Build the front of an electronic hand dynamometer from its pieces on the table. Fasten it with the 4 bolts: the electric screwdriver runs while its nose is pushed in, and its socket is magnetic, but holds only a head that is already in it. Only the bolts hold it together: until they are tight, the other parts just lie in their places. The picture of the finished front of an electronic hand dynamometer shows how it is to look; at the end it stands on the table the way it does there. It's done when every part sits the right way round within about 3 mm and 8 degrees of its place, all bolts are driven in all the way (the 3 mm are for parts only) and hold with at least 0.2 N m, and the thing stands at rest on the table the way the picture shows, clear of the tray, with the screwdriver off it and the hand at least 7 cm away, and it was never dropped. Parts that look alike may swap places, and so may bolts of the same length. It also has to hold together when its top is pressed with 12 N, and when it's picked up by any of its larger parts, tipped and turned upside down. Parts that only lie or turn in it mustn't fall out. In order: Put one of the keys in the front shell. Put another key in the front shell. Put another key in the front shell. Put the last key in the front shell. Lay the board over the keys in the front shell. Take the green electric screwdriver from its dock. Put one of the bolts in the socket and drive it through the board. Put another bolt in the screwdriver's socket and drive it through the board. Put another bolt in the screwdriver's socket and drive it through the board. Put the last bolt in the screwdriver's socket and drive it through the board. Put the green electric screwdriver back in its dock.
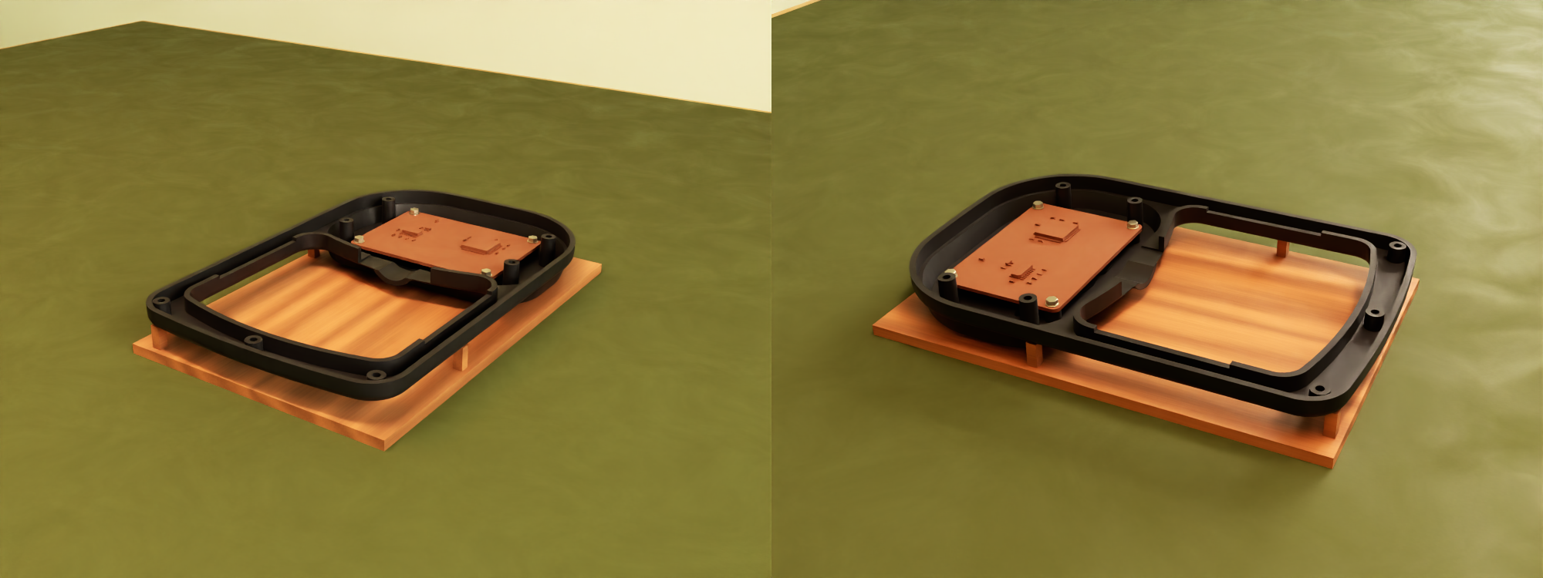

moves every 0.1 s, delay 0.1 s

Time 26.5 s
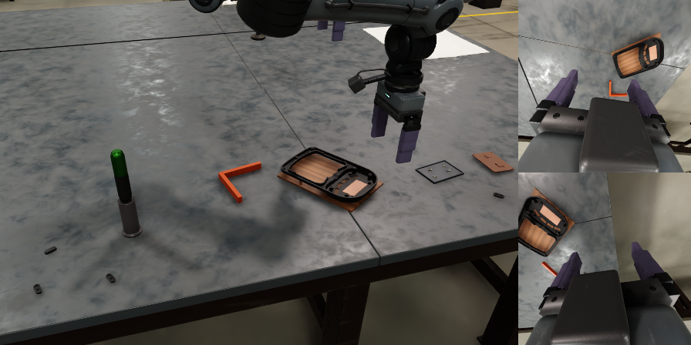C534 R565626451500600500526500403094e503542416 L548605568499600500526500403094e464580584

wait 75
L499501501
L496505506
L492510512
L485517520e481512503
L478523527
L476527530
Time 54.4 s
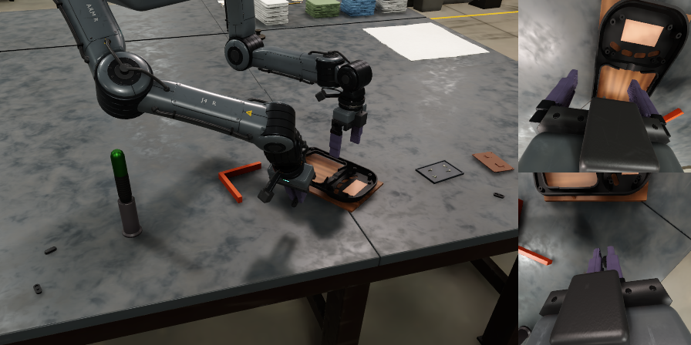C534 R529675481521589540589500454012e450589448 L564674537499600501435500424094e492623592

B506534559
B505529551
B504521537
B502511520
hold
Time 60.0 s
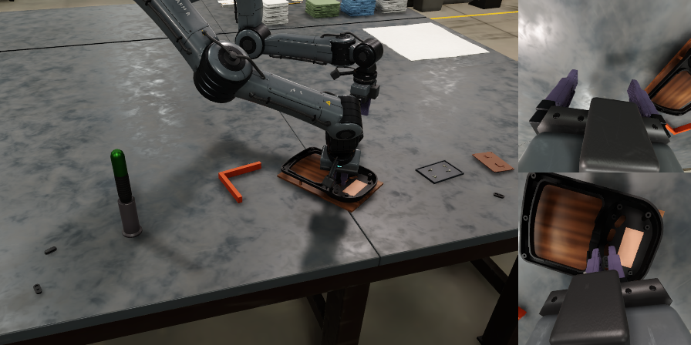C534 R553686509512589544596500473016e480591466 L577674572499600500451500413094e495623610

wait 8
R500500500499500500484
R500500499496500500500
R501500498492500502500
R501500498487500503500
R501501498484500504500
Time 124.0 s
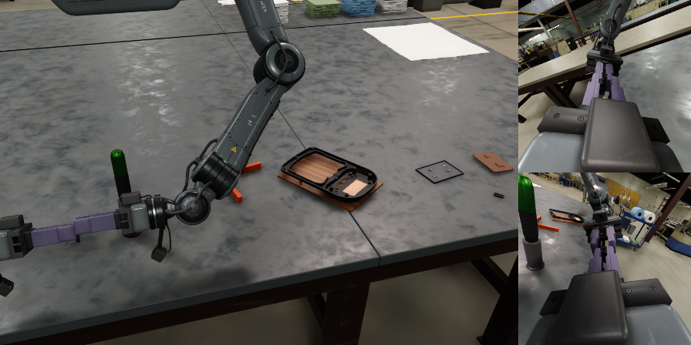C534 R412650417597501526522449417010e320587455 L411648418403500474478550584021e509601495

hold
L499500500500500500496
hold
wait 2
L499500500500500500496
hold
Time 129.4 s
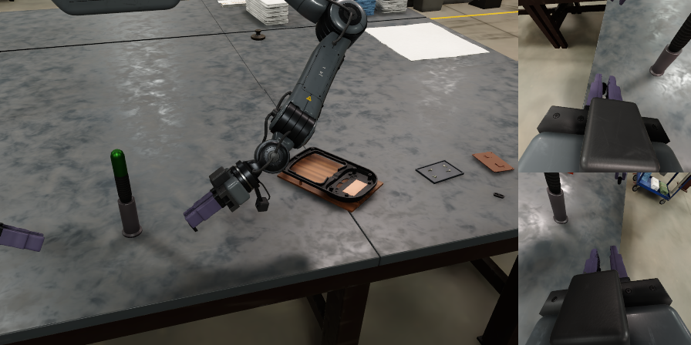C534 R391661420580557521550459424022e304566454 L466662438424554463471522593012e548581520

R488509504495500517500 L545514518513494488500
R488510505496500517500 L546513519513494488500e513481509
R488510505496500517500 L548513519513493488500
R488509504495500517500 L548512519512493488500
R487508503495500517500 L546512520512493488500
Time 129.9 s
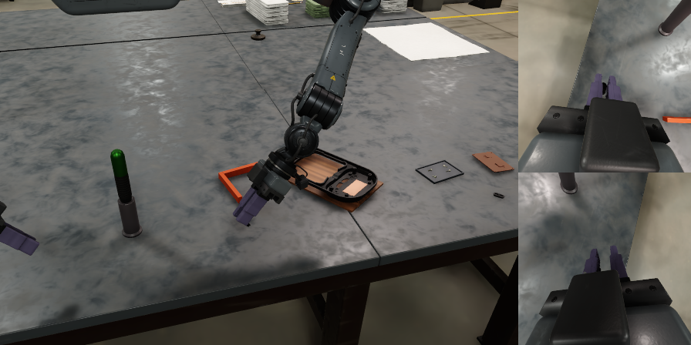C534 R384666422557581515561470427022e303561453 L492669447444577470462509592012e555572526

R487508504495500517500 L546512520512493489500
R487508504495500517500 L539510516510495490500
R487508505496500517500 L529507512508496492500
R487507504496500517500 L516505507505498496500
R487507504495499517500 L506502503
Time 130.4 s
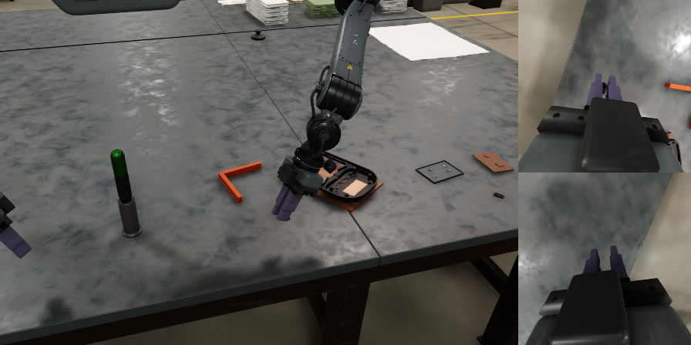C534 R377670425528596507568486428022e306559450 L511674455460589479454500589012e557568528

R487508504495499517500
R488507504496500516500e517501487
R490505503496500513500 Le501498498
R492504502497500510500
R496503501499500506500
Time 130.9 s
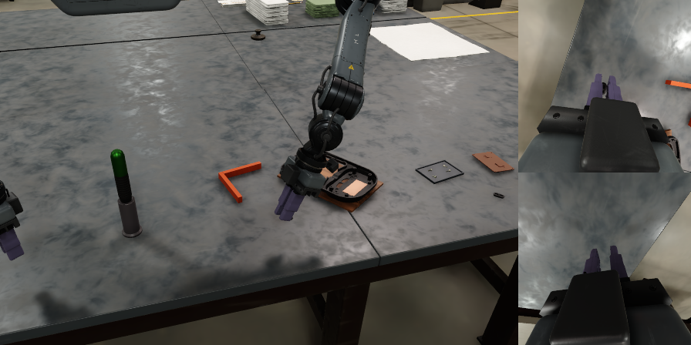C534 R371674427502600500571499430022e313560445 L511674455460589479455500589012e557568528

R499501500
hold
hold
R500500500
B500500502
B502501510
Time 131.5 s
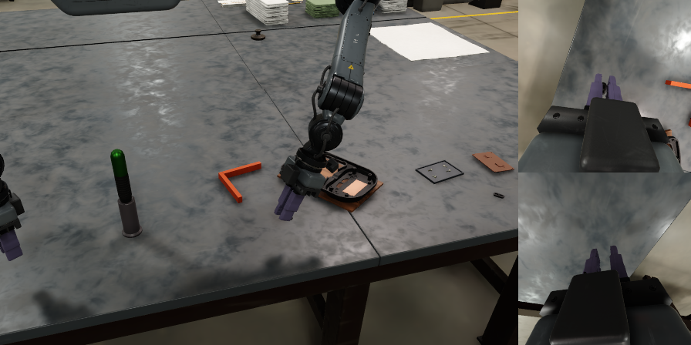C534 R371674426500600500571500430022e314560444 L511674455460589479454500589012e557568528

B504503523
B506504537
B508505550
B509507560
B510508567
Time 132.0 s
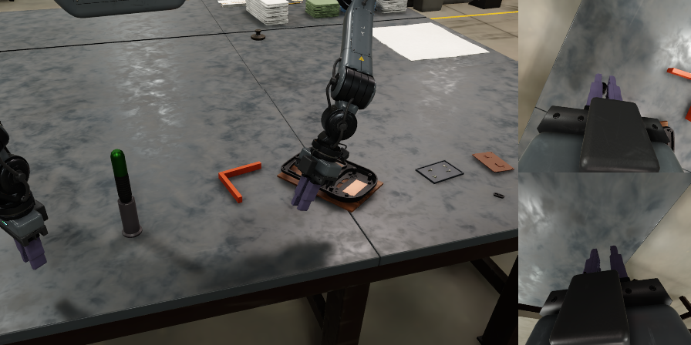C534 R391674418500600500581500441022e333560426 L526674468464589473441500581012e560568547

B511508571
B512508572
B511508569
B510507563
B508506554
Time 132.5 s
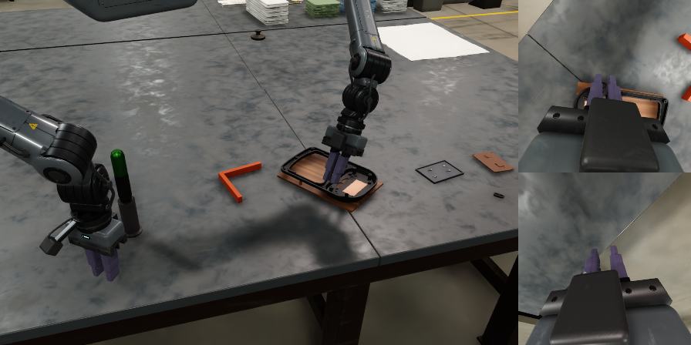C534 R430674411500600500594500465022e371560404 L547674495472589465422500563012e559568580

B507505543
B505503530
B502502516
hold
hold
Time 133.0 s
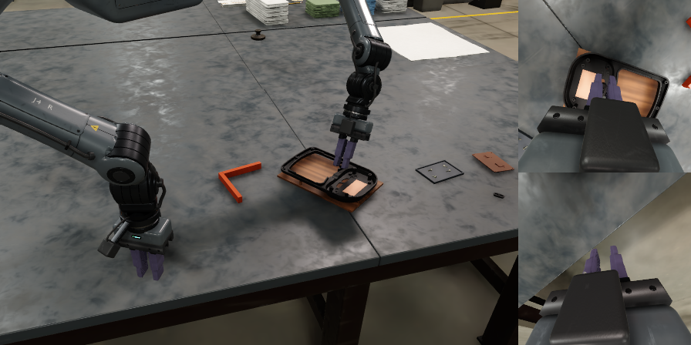C534 R445674412500600500597501474022e387560398 L552674506476589462416500555012e556568592

hold
hold
hold
hold
hold
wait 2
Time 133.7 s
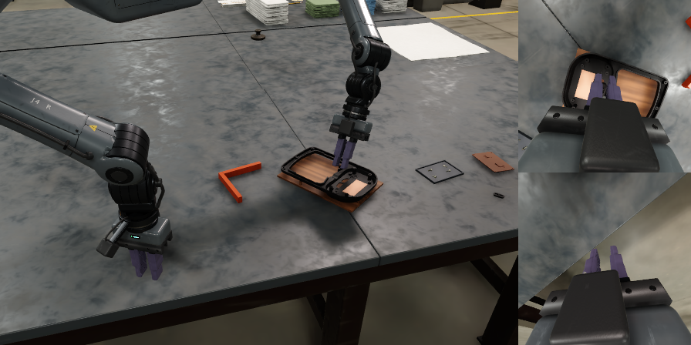C534 R444674412500600500597500474022e386560398 L552674506476589462416500555012e556568592

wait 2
L500501500
L500507501
L500513501
L500517501500499500500
L500515500
L500509500
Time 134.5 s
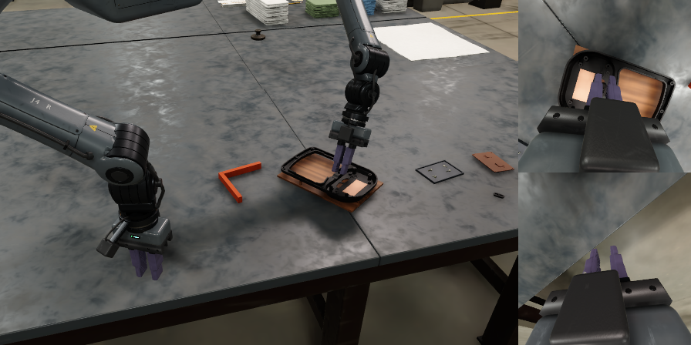C534 R444674412500600500597500474022e386560398 L552680506476589462416500554012e555571590

hold
hold
hold
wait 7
L500502500
L500506499
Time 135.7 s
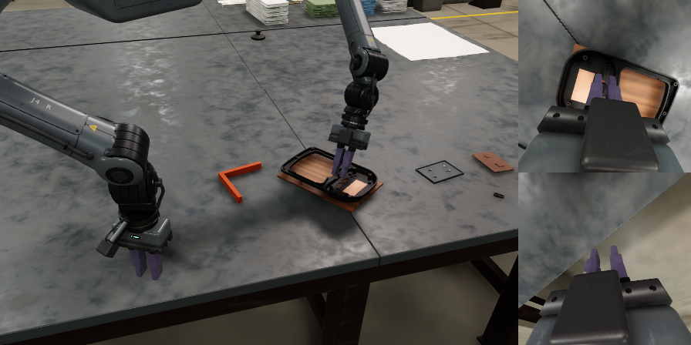C534 R444674412500600500597500474022e386560398 L552681507476589462416500554012e555572590

L499510498
L499510498500500501500
L499508499
L500506500
L500505500
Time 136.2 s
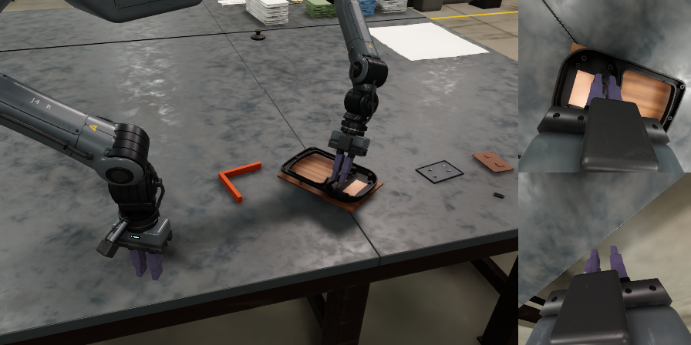C534 R444674412500600500597500474022e386560398 L552686506475589462416500554012e554574587

L499503500
L499503500
L500503501
L500502501500500500504
hold
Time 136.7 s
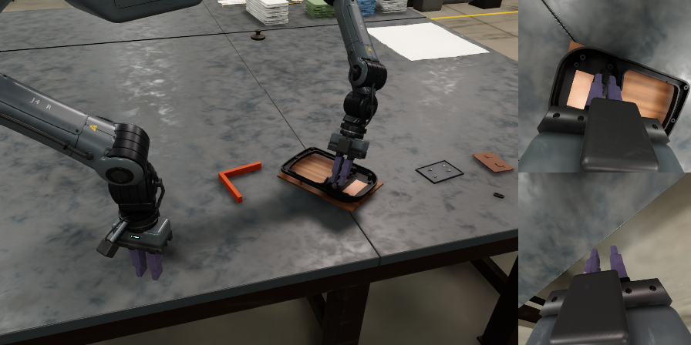C534 R444674412500600500597500474022e386560398 L552688506475589462416500554012e554575587

L500501500
hold
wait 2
L501499500
L501497499
L501495499
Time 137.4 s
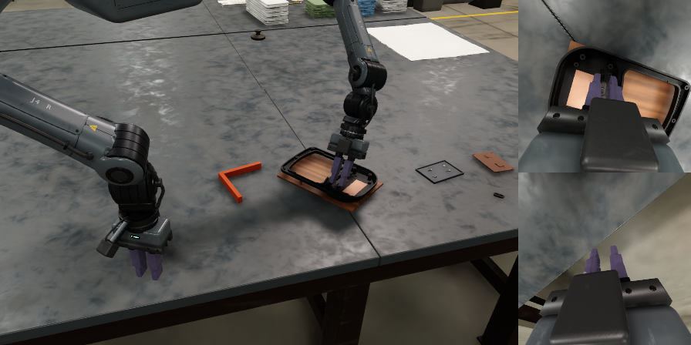C534 R444674412500600500597500474022e386560398 L552688506475589462416500554016e554575587

L500494500
L500495500
hold
hold
L499500500
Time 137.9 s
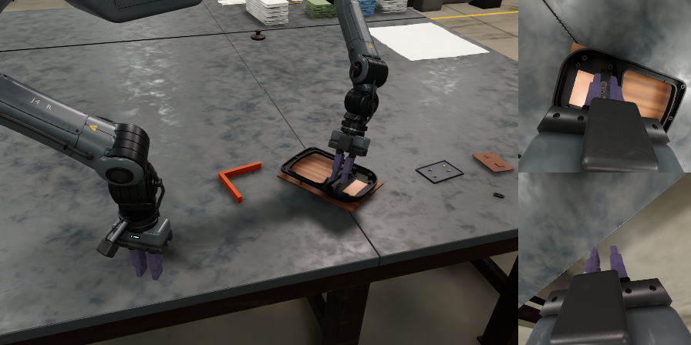C534 R444674412500600500597500474022e386560398 L552685506475589462416500554016e554574588

hold
hold
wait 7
L501500500501500499484
L501501500504500497500
L501501500508500496500
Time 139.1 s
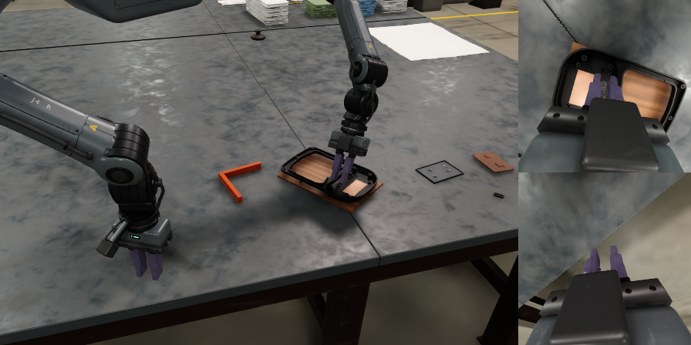C534 R444674412500600500597500474022e386560398 L552686506477591464416500554013e554574587

L502502500512500493500
L504503500514501491500
L502504501515501491500
L502504501514500492500
L501504501510500494500
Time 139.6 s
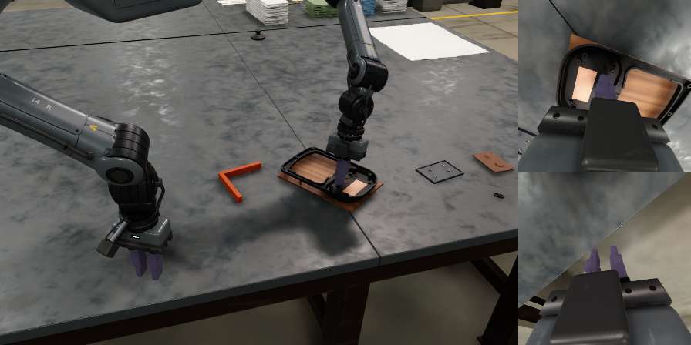C534 R444674412500600500597500474022e386560399 L553687506491599488416499554000e556576576

L501504501506500496500
L501504501
L501504500
L501504501
L501503502
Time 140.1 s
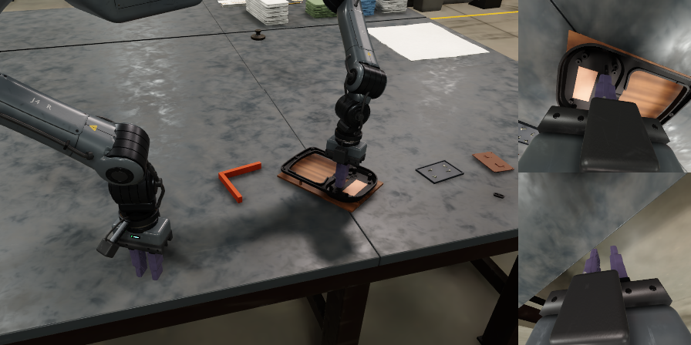C534 R444674412500600500597500474022e386560398 L554690506495600493416500554000e555577573

L502502504
L502501505
L502502505
L501503503
hold
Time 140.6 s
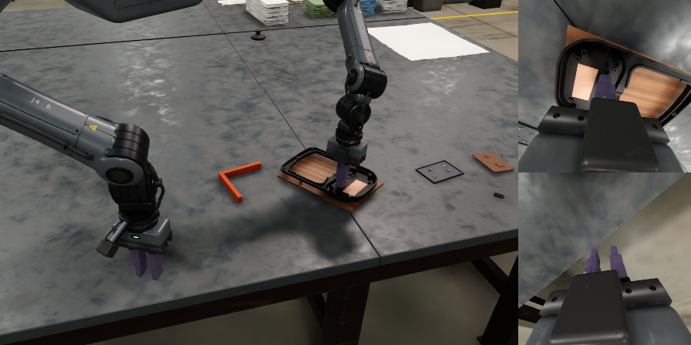C534 R444674412500600500597500474022e386560398 L555690508495600492416500554000e555577574

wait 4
L500499501
L499496500e502496497
L498496497
L497499493
L497502496
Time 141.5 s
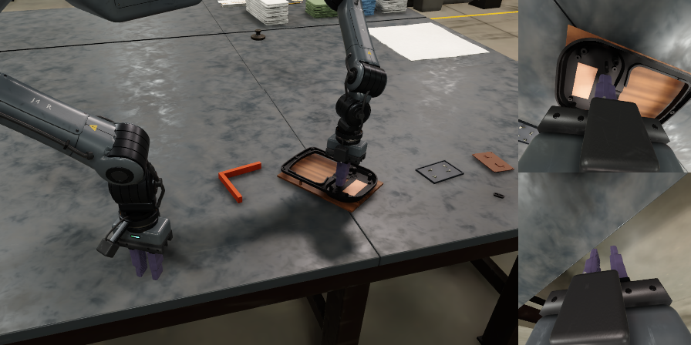C534 R444674412500600500597500474022e386560399 L554689507495600493416500554000e556576573

L499503500
L502502503
L503501504
L503501504
L502502502
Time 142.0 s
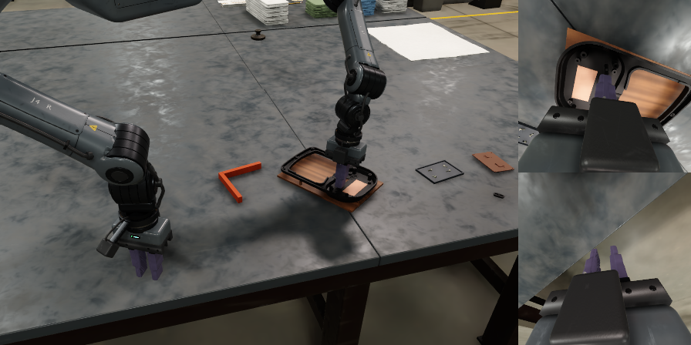C534 R444674412500600500597500474022e386560399 L554690508495600493416500554000e556576573

hold
L501502501
hold
hold
hold
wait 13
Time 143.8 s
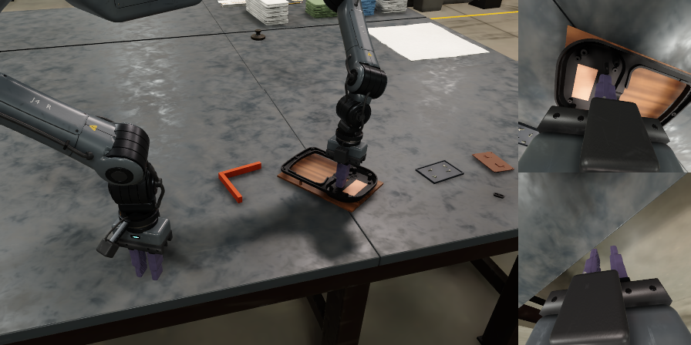C534 R444674412500600500597500474022e386560399 L555690508494600493416499554000e556576573

hold
L500501500
hold
hold
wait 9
L500498500
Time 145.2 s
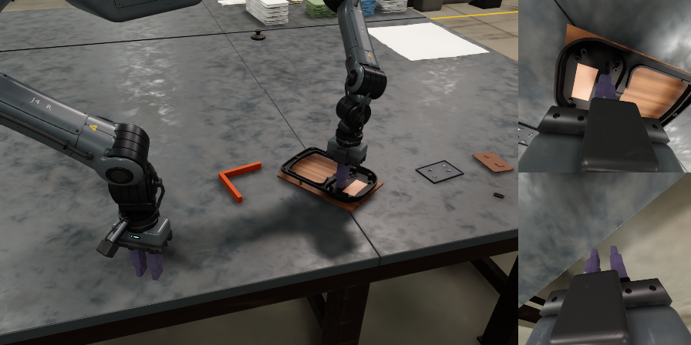C534 R444674412500600500597500474022e386560399 L555690508495600493416500554000e556576573

L500495500500500500526
L499491498
L497488495
L496488493
L496491494
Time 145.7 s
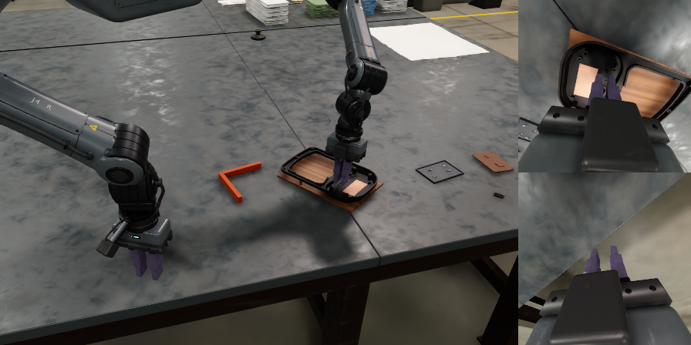C534 R444674412500600500597500474022e386560399 L554686506495600493416500554025e556575573

L497494496
hold
hold
hold
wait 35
L500495500
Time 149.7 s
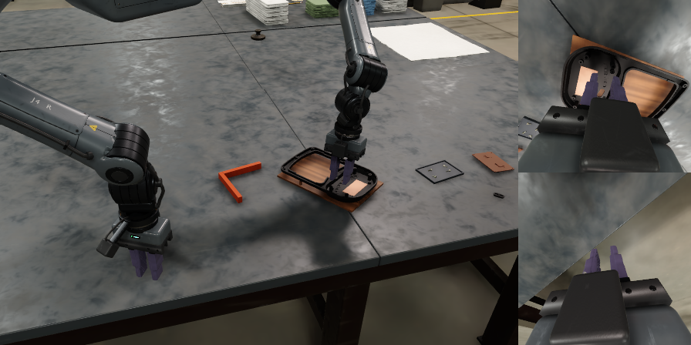C534 R444674412500600500597500474022e386560399 L553684505495600493416500554026e557574573

L500489500
L501486500
L500486501
L499491500
L500497500
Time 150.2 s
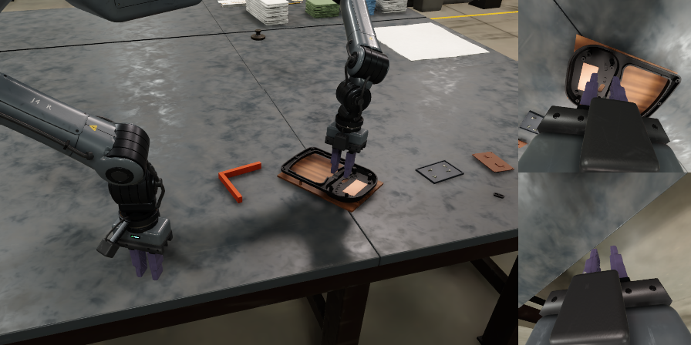C534 R444674412500600500597500474022e386560399 L553678505495600493416500554026e558572575

hold
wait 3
R500499500 L500499500
Re498503499
hold
Re496508498 Le503506502
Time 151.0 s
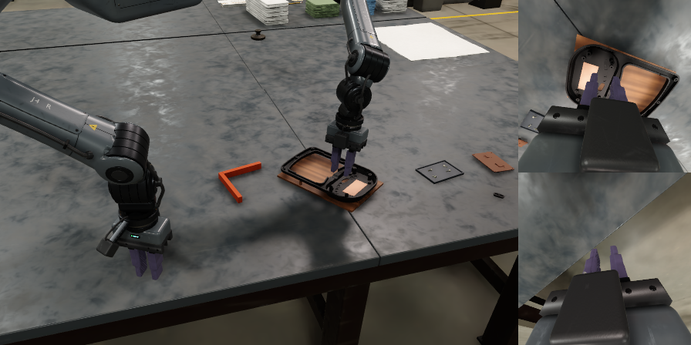C534 R444674412500600500597500474022e386561398 L553678505495600493416500554026e558573576

Re495509498 L500499500e504508502
Re494511498 Le504511503
Re495510498 Le503511503
Re496510498 Le502512503
Re496510498 Le503515504
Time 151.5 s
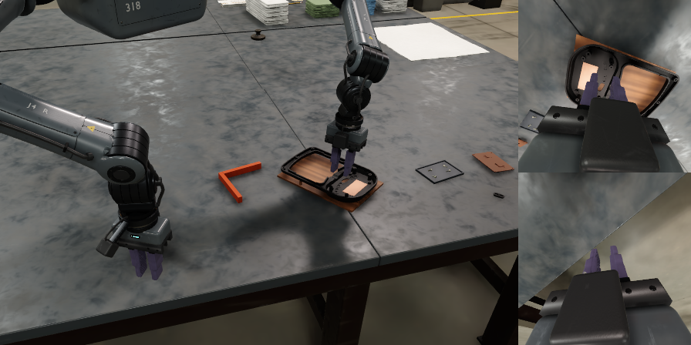C534 R444673412500600500597500474022e383566398 L553677505495600493416500554026e559576577

Re496512496 Le503520505
Re496511496 Le506515504
R500500500e498508495 L501500499e507512502
Re498510495 Le507516503
R499501501 Le508511502
